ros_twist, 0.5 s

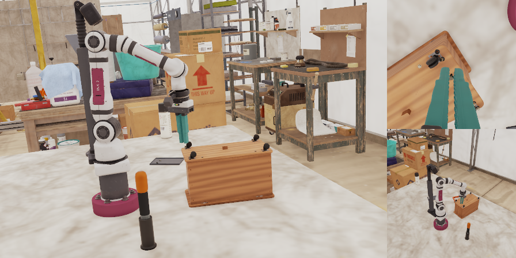R 249 -91 241, 2 5 -100, -70 72 2, 6. Camera -60 -1504 608, 23 95 -22, 96 -25 -8

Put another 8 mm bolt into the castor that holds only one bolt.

twist: {linear: {x: 0.008, y: -0.044, z: -0.047}, angular: {x: 0.04, y: -0.12, z: -0.18}}
gripper: {position: 0.000}
